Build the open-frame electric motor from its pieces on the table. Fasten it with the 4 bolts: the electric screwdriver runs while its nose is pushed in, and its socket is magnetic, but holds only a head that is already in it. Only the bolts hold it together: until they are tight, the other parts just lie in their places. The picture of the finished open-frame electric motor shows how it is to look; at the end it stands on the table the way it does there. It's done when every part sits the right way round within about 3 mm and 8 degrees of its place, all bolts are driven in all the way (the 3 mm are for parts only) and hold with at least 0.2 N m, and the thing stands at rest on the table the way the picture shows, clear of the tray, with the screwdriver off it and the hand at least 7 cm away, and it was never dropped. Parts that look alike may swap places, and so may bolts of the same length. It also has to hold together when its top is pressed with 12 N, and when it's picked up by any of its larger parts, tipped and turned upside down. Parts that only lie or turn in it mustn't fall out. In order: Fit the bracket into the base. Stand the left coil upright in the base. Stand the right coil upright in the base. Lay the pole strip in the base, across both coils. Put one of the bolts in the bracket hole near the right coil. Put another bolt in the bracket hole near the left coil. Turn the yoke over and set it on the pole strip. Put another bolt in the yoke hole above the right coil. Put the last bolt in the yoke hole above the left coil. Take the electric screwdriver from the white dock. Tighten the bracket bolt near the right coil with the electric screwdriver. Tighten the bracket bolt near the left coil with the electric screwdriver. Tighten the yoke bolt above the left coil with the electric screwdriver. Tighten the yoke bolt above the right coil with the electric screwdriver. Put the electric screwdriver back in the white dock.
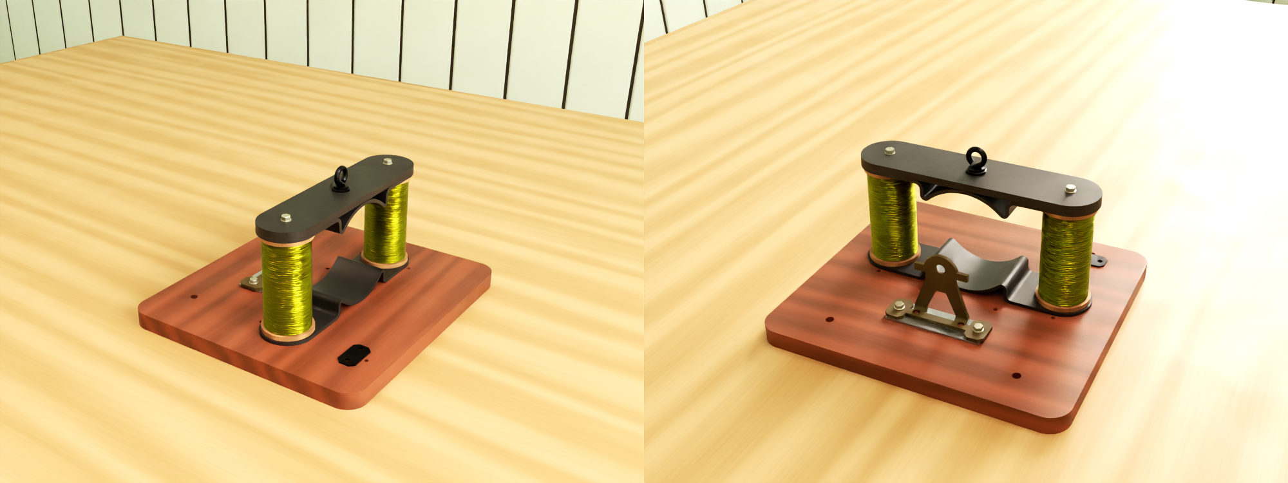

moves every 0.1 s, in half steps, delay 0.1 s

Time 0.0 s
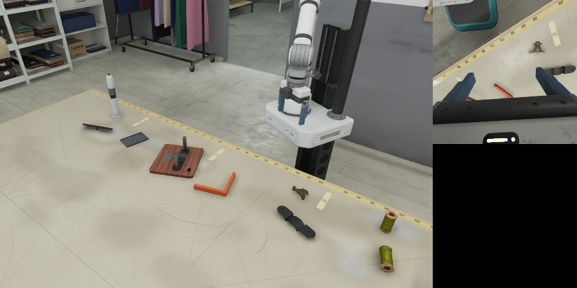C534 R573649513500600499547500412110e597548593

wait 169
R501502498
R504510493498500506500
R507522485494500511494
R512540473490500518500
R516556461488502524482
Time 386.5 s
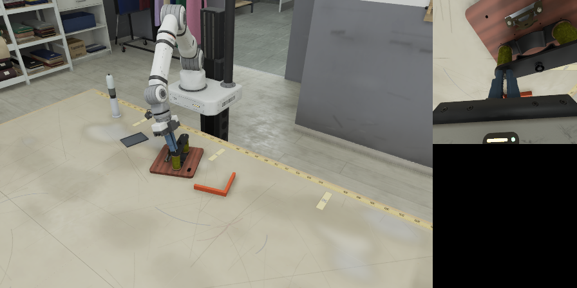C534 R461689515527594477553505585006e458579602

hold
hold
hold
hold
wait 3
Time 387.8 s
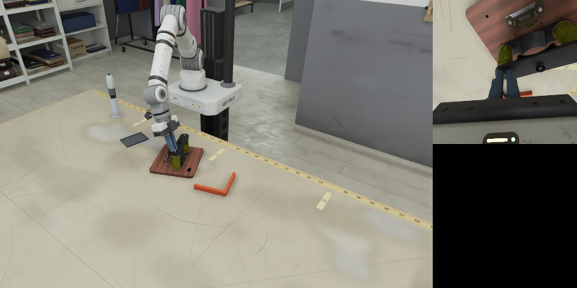C534 R461689515527594477553505585006e458579602

R500498503
hold
hold
R499500502
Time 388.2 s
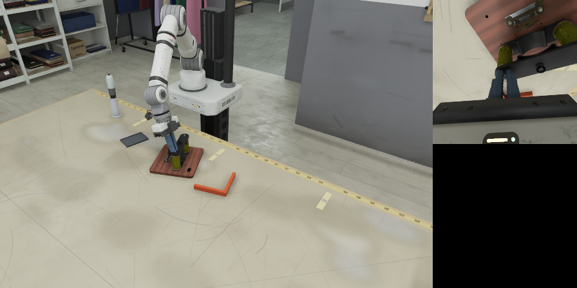C534 R461689515526594477553506584006e458579602

hold
hold
hold
hold
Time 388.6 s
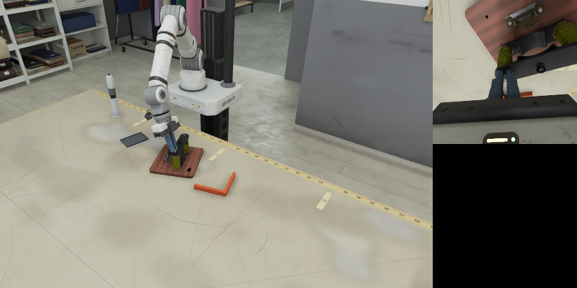C534 R461689515527594477553505585006e458579602

hold
hold
R502498501
hold
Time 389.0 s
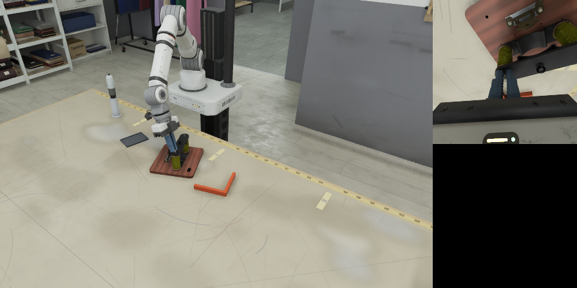C534 R461689515527594477553505585006e457579602

hold
R500500500
R500502500
R500502500500500500515
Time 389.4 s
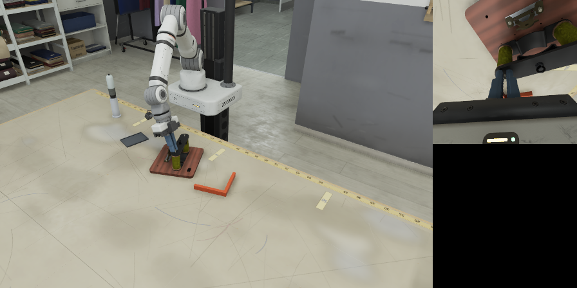C534 R461689515526594477553505585006e458579602

R500502500500500500506
hold
hold
hold
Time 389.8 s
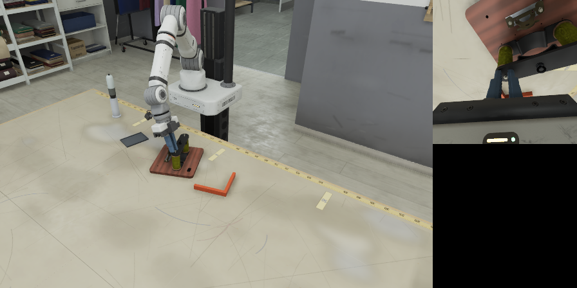C534 R461689515526594477553505585012e457579602

hold
hold
hold
hold
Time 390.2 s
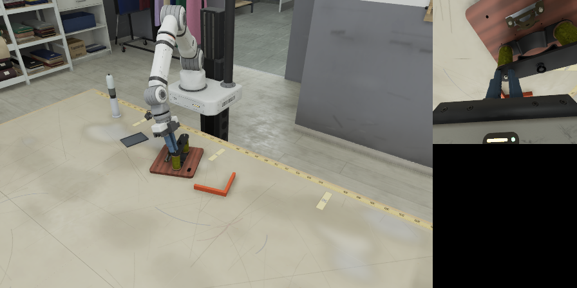C534 R461689515526594477553505585012e458579602

hold
hold
hold
hold
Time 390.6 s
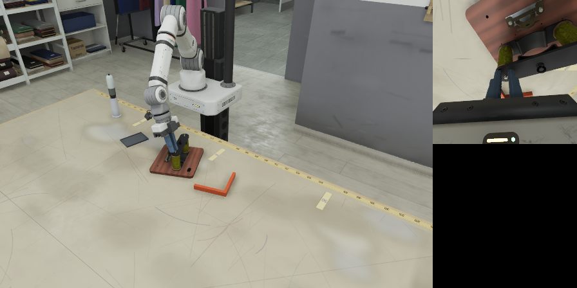C534 R461689515526594477553506585012e457579602

hold
hold
hold
hold
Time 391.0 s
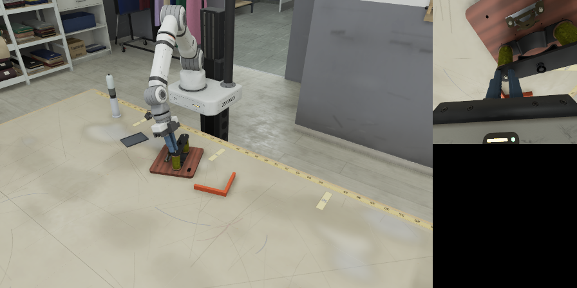C534 R461689515526594477553506585012e457579602

hold
hold
hold
hold
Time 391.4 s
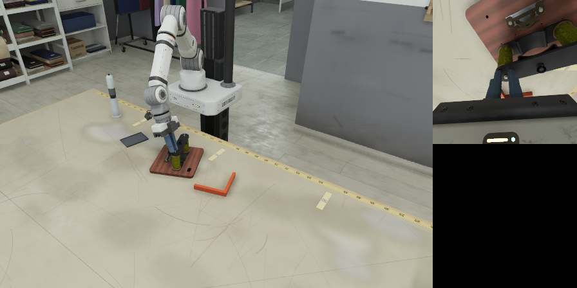C534 R461689515526594477553506585012e457579602

hold
hold
hold
hold
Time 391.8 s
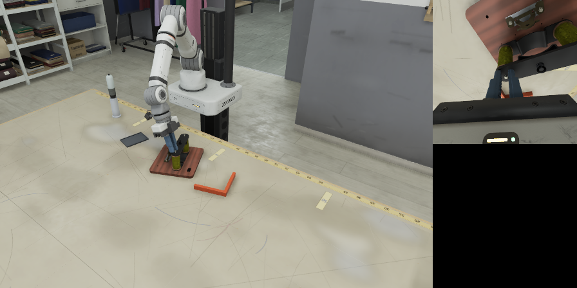C534 R461689515526594477553506585012e457579602

hold
hold
hold
hold
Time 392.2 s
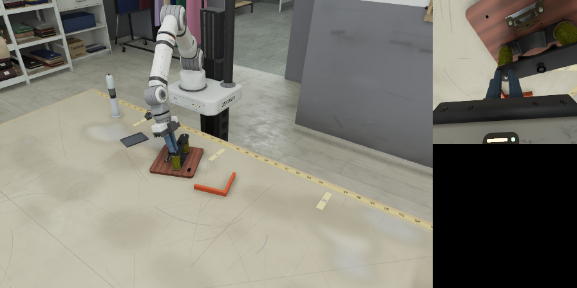C534 R461689515526594477553506585012e457579602

hold
hold
hold
hold
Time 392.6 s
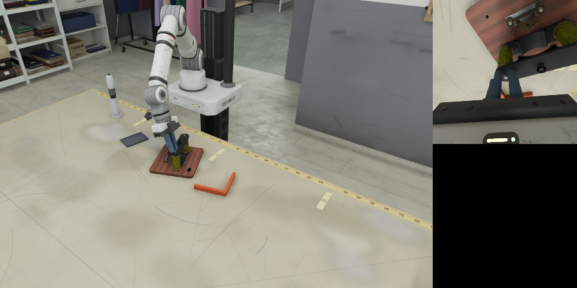C534 R461689515526594477553506585012e457579602

hold
hold
hold
hold
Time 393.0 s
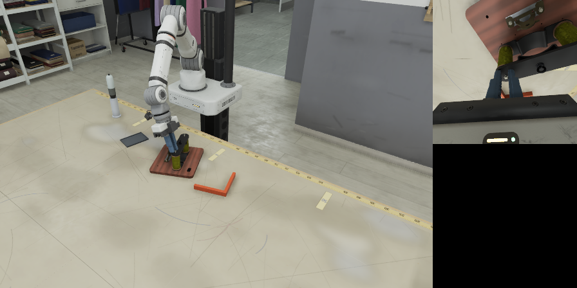C534 R461689515526594477553506585012e457579602

hold
hold
hold
hold
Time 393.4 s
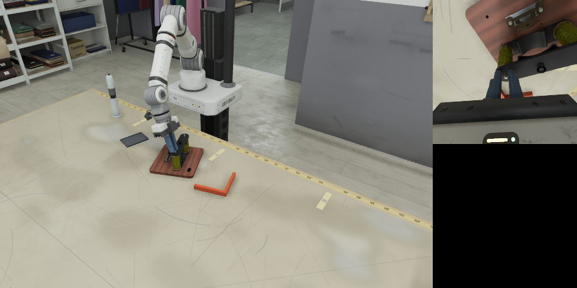C534 R461689515526594477553506585012e457579602

hold
hold
hold
hold
hold
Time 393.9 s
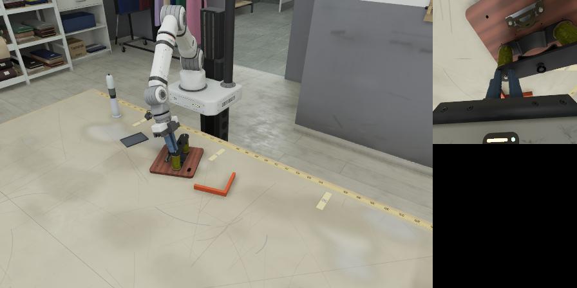C534 R461689515526594477553506585012e457579602

hold
hold
hold
hold
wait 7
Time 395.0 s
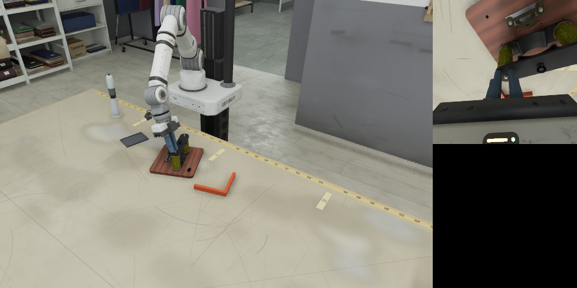C534 R461689515526594477553506585012e457579602

hold
hold
hold
hold
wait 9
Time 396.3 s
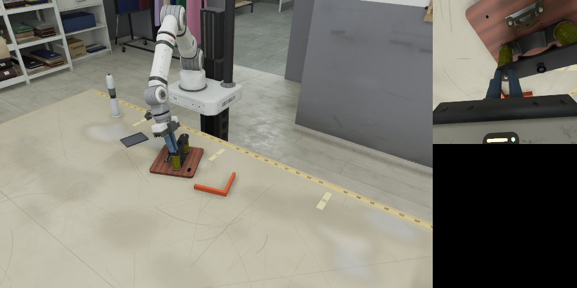C534 R461689515526594477553506585012e457579602

hold
hold
hold
hold
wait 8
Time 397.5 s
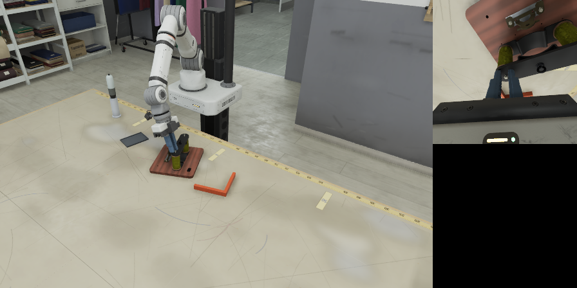C534 R461689515526594477553506585012e457579602

hold
hold
hold
hold
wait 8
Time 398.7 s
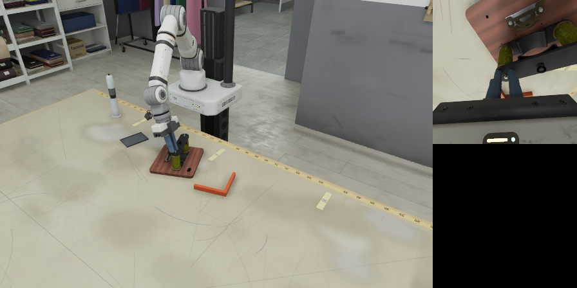C534 R461689515526594477553506585012e457579602

hold
hold
hold
hold
hold
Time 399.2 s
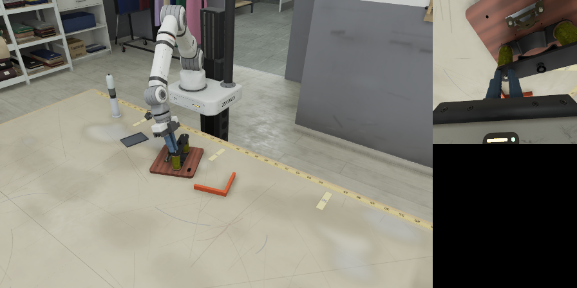C534 R461689515526594477553506585012e457579602

hold
hold
hold
hold
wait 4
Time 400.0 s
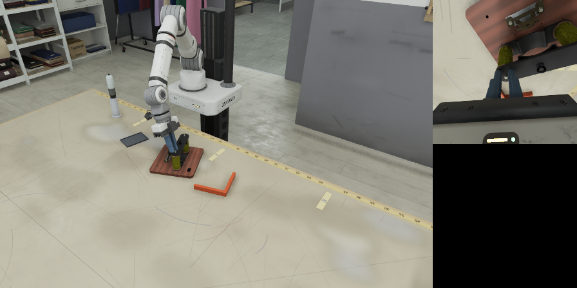C534 R461689515526594477553506585012e457579602

hold
hold
hold
hold
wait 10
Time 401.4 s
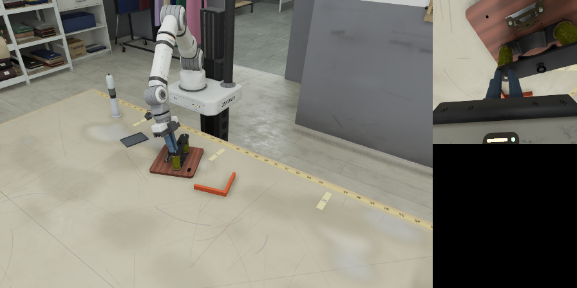C534 R461689515526594477553506585012e457579602

hold
hold
R502500501
R500494503
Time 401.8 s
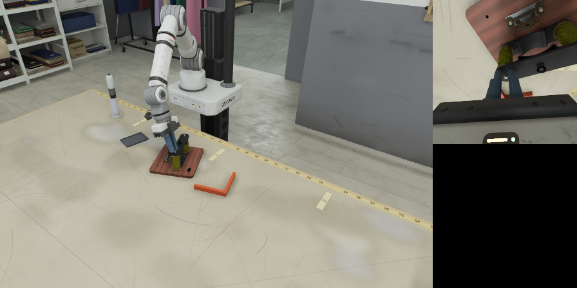C534 R461689515526594477553505585012e457579602

R492484506
R479474513500500503500
R459470528502500504500
R436468543502500504500
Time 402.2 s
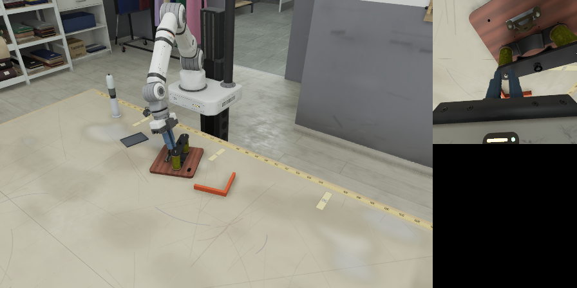C534 R458686517525594478553506585012e457577604

R419468555503498505505
R410468563503498505500
R410470568505498507507
R412470573505498507500
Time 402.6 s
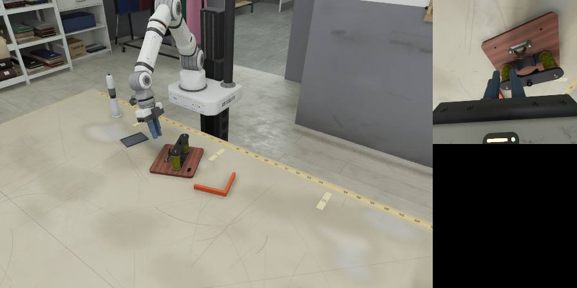C534 R441679528522595480552506585019e451571612

R416470574505498507506
R418470575505500507500
R420470579505500507506
R421468580505500507500
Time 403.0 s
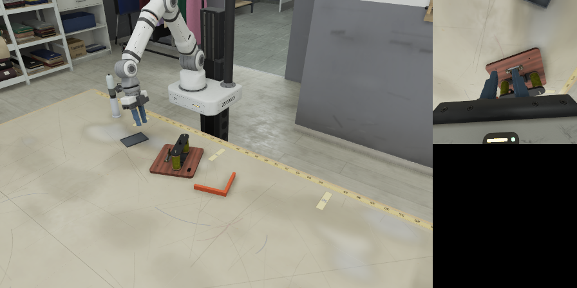C534 R423673544518597483551506586029e446565622

R423470584505498507506
R426472587505500507500
R429474589505500507507
R434472590506500505500
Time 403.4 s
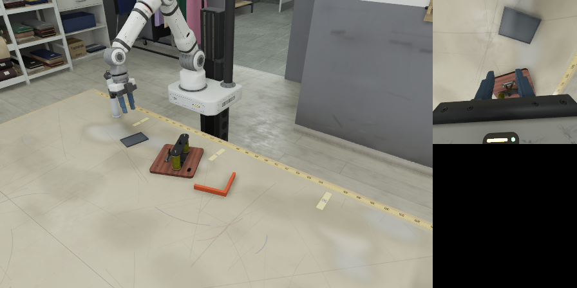C534 R407667561514598485551506586041e443560633

R436470590506500505506
R440472588505500507500
R445472589505502507505
R445468592505502507500
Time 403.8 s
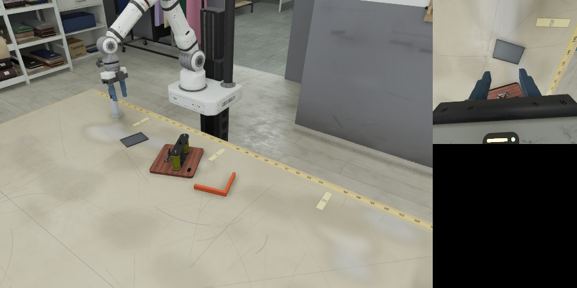C534 R393661580510599488551505586054e442556644

R447464593508502506500
R450464596508502506500
R454466600508502506500
R457466602508502506500
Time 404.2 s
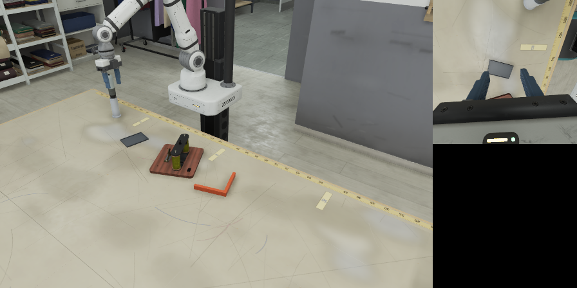C534 R382654600505600492552504585055e444553653

R460466602508502506500
R463468602508502506500
R467474594508502506500
R475486575
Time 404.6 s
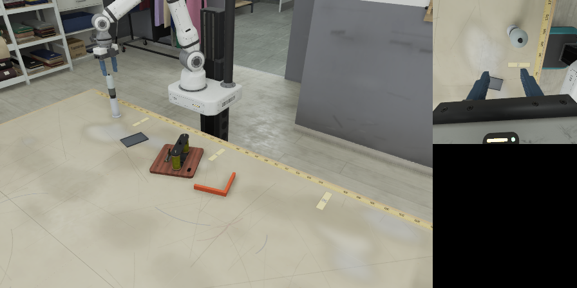C534 R374647621501600497553502585055e448550662

R482498547506500502500
R489508522
R496510507
hold
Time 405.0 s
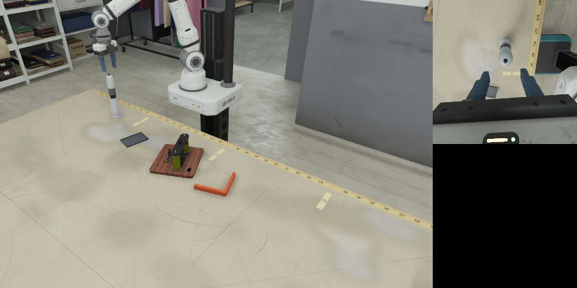C534 R371647630500600500553500585055e448550664

hold
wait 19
R499502502
R499514502
R497532503
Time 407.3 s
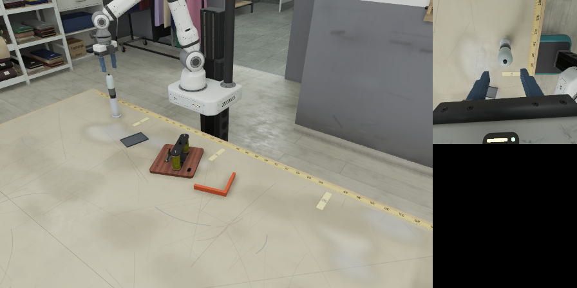C534 R371647630499600500553500585055e448550664

R493550505
R489564507
R492570506
R493570505
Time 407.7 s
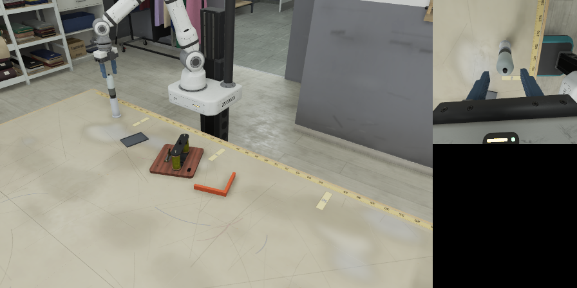C534 R369657631500600500553500585055e443551663

R495562506
R495552506
R497536503
R499520502
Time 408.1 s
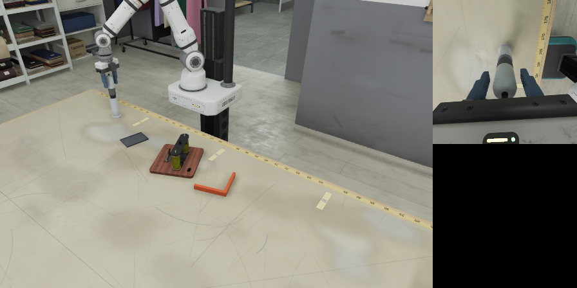C534 R368670632500600500553500585055e436554660

R500508500
hold
hold
R500500500500500500460
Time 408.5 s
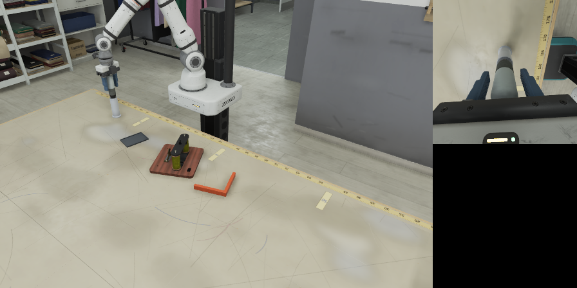C534 R368673632500600500553500585055e434555659

R500500500500500500460
R500500500500500500460
R500498500500500500460
R500498500500500500464
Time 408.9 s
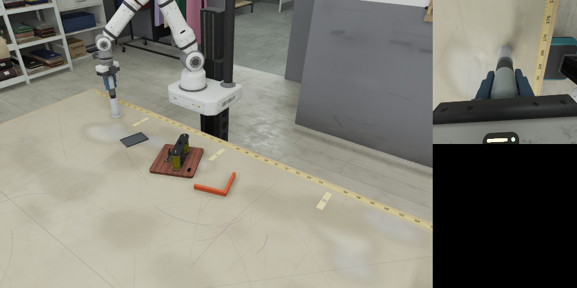C534 R368673632499600500553500585034e434555659

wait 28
R502496501
R502490501
R500476500
R498456499
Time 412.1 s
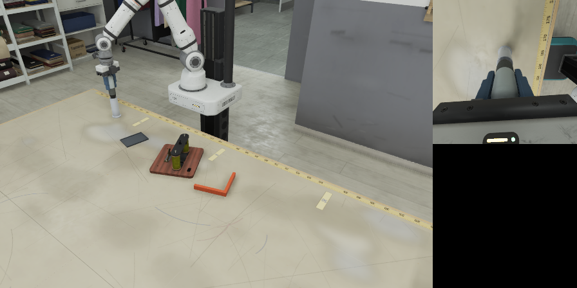C534 R368673632500600500553500585034e435555660

R498432499
R501412498
R503402497
R502402494
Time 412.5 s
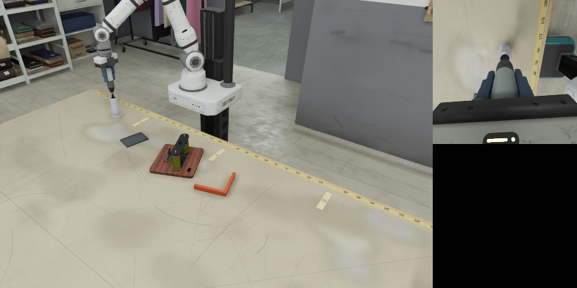C534 R368660632499600500553500585034e441552662

R507414482
R516436464
R530466439
R542494418
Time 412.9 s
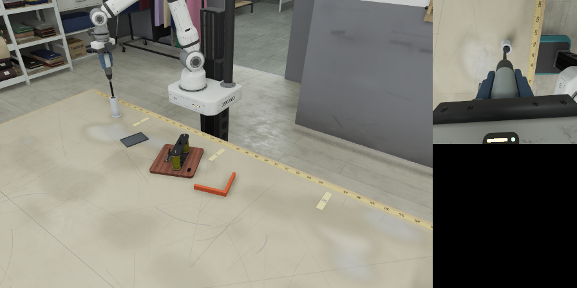C534 R370643628499600500553500585034e449550664

R549510406
R552516403
R556516404
R560516405
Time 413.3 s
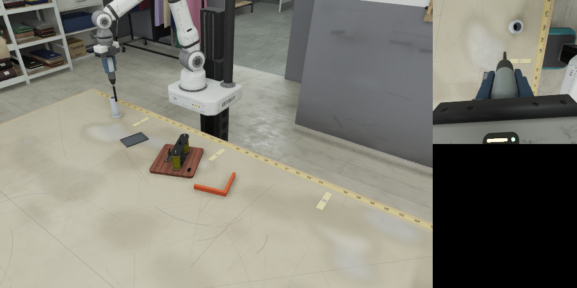C534 R380643610499600500553500585034e450550660

R565516406499500502500
R567516405
R571516408
R572514409
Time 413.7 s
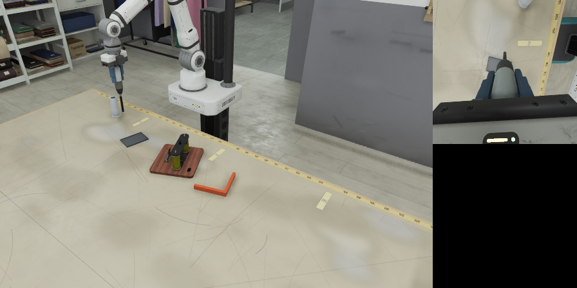C534 R393647590499600500553501585034e451551653

R575512412
R577512416
R580514421
R582514422
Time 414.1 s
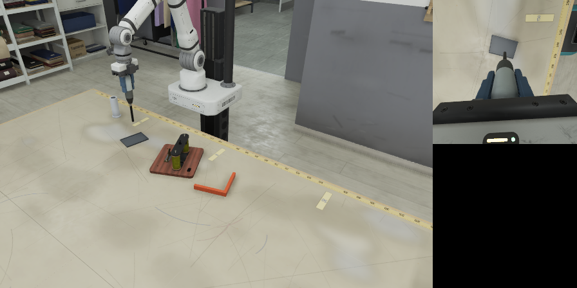C534 R409650572499600500553501585034e453553645

R586514423500500500500
R591514424
R592516428
R593516431
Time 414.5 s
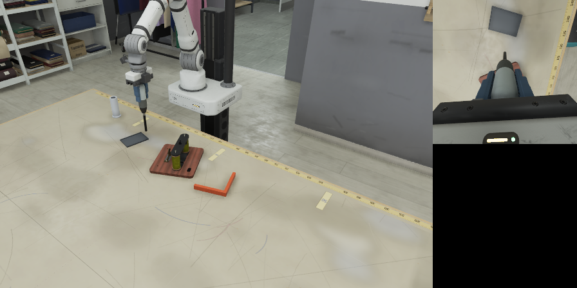C534 R425653558498600500553500585034e456556635

R590516437
R587516445
R571514458
R547510474
